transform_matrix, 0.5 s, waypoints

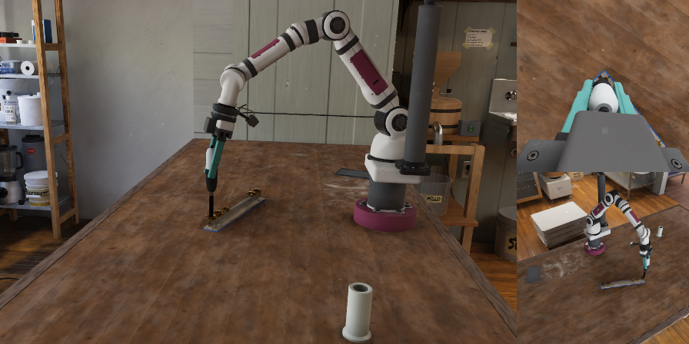R 475 138 159, 23 10 -97, 43 -90 1, 30. Camera 251 1308 470, 8 -96 -25, -100 -9 2
matrix: 0.873 0.431 0.228 0.475 0.421 -0.902 0.097 0.138 0.248 0.012 -0.969 0.159; gripper: 0.030

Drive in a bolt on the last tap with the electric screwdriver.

matrix: 0.873 0.431 0.229 0.474 0.420 -0.902 0.098 0.139 0.249 0.011 -0.968 0.154; gripper: 0.020
